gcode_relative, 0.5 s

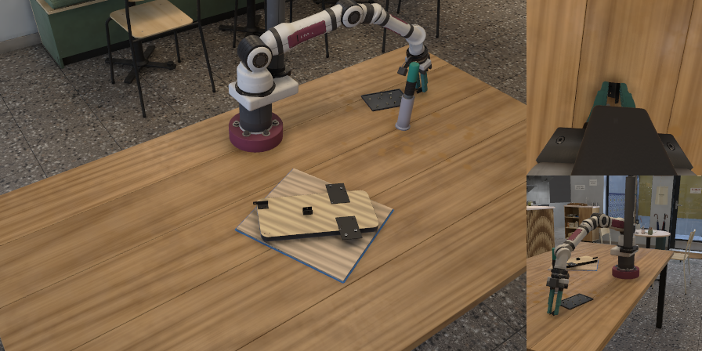R 98 630 14, -2 38 -93, 100 6 0, 21. Camera 1183 -754 1045, -63 42 -65, 55 83 0

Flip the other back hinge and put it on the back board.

G91 G1 X-4.9 Y-3.4 Z0.1 A0.2 B0.0 C-10.5 S18.5
